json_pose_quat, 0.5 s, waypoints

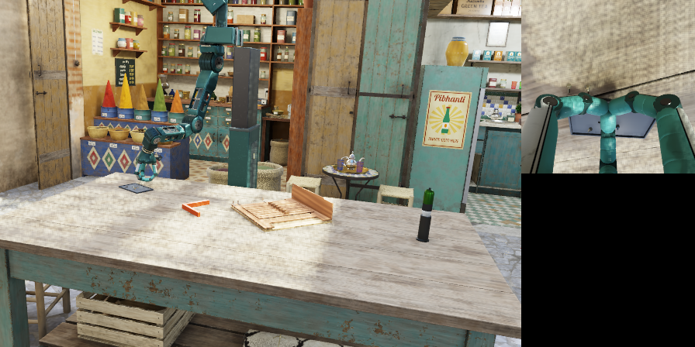R 293 346 24, 4 17 -99, -66 75 10, 0, tips 0 -9 136, 9 5 136, -5 3 134. Base. Camera -733 2298 605, 21 -95 -23, -97 -23 5
{"arm": {"position": [0.293, 0.346, 0.024], "rotation": [0.050, -0.348, 0.934, 0.070], "gripper": 0.000, "thumb": [0.000, -0.009, 0.136], "index": [0.009, 0.005, 0.136], "middle": [-0.005, 0.003, 0.134]}, "base": [0.000, 0.000, 0.000]}

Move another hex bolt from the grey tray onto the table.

{"arm": {"position": [0.296, 0.335, 0.011], "rotation": [0.058, -0.291, 0.953, 0.062], "thumb": [0.000, 0.000, 0.129], "index": [-0.003, -0.001, 0.126], "middle": [0.003, -0.001, 0.129]}}
